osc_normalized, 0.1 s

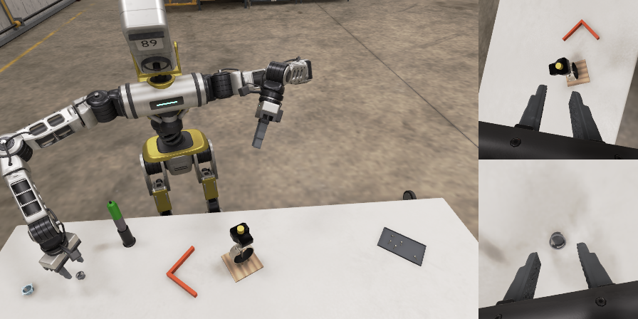R 410 -421 69, 1 0 -100, 85 -53 1, 49. L 426 222 430, 40 -45 -80, -83 19 -53, 31. Base. Camera 1045 -23 944, -72 22 -65, 31 95 -3

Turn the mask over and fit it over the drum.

[0.000, 0.000, -0.022, 0.000, 0.000, 0.000, 0.19, 0.000, 0.000, 0.000, 0.000, 0.000, 0.000, 0.44, 0.000, 0.000, 0.000]
